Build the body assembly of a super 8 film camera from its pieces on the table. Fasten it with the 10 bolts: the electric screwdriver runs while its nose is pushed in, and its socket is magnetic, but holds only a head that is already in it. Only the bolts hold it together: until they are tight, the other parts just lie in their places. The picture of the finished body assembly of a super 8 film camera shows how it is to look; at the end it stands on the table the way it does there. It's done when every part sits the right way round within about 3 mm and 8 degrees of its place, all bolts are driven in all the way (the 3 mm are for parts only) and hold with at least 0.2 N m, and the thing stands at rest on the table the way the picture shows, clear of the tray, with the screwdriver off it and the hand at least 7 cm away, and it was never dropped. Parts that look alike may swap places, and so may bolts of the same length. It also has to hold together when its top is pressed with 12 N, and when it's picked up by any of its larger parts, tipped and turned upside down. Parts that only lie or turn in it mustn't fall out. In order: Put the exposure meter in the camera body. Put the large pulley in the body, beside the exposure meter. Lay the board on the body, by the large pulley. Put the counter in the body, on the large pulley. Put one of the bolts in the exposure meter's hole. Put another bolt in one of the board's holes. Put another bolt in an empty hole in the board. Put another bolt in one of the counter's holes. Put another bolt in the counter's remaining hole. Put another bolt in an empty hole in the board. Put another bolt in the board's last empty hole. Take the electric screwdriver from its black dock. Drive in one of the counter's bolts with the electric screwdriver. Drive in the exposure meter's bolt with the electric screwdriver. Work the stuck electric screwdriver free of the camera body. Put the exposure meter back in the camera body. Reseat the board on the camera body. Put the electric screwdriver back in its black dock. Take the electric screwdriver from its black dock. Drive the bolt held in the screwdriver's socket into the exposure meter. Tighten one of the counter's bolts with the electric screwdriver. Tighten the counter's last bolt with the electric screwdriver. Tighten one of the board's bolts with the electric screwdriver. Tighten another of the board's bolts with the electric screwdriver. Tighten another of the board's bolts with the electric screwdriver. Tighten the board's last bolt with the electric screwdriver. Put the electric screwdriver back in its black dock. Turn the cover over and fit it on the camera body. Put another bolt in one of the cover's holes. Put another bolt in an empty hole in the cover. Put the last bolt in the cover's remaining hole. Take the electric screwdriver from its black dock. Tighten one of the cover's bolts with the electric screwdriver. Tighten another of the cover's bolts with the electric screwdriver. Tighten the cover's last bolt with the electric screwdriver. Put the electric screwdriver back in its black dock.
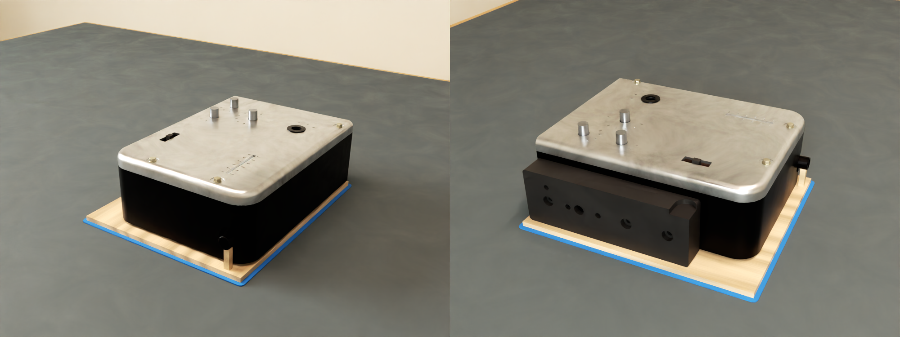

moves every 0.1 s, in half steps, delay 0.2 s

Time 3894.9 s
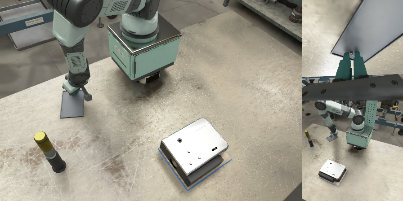C553 R427705410469591526437500422010e460574376

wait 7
R502500499499500498500
R502498499497500495500
R505500497491500489500
R510502494484500482500
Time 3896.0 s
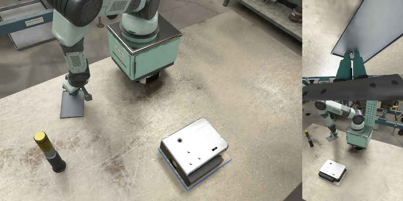C553 R427705410470592525437501422010e460573376

R513504490480500475500
R511504488478500472500
R511504488477500474500
R513504490478498476500
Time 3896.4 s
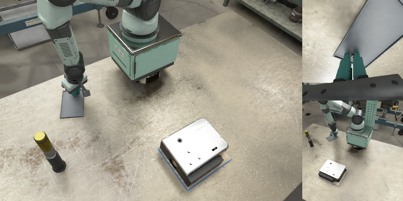C553 R429706408483598514437501422010e447568388

R509502492484498482500
R504502495491500489500
R503504498
R502502499499500498490
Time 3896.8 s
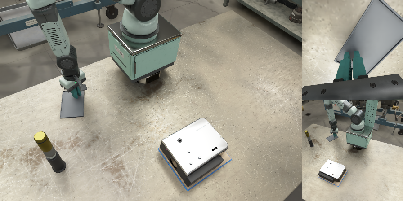C553 R431706406498600501438500421010e432566406

hold
hold
hold
hold
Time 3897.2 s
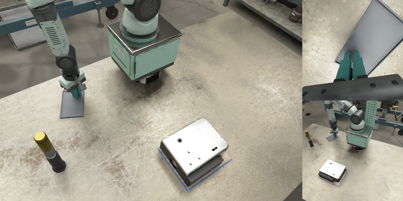C553 R432707406499600500438500422006e431566408

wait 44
R500496500
R500492500
R500484500
R502476499500498500500
R510476489499486498500
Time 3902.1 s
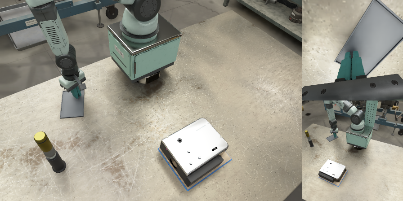C553 R431706406499600500438500422006e431566409

R520482478501470497500
R534482464501454497500
R547478454502438499500
R555476449503428498500
